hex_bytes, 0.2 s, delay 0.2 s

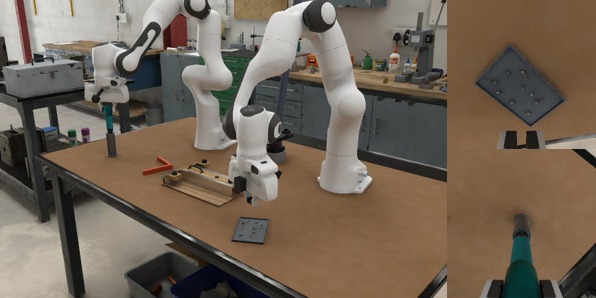R -522 463 1911, 0 100 0, -97 0 25, 35. L 76 581 1207, 0 100 0, 54 0 -84, 9. Camera 686, 0 33 95, 100 1 0

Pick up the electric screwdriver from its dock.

8047F9645800800800FF4800800800800800800E18
